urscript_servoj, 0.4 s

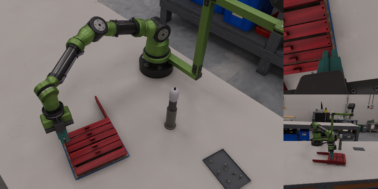R joints 12 66 55 52 -70 89 -74, 576 120 76, 3 14 -99, 97 -25 0, 5. Camera 744 731 910, -45 -51 -73, -75 67 0
servoj([0.2131, 1.1573, 0.9627, 0.9126, -1.2236, 1.5581, -1.2952])
rq_move(241)

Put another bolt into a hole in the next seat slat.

servoj([0.2133, 1.1711, 0.9737, 0.9080, -1.2409, 1.5574, -1.2905])
rq_move(255)
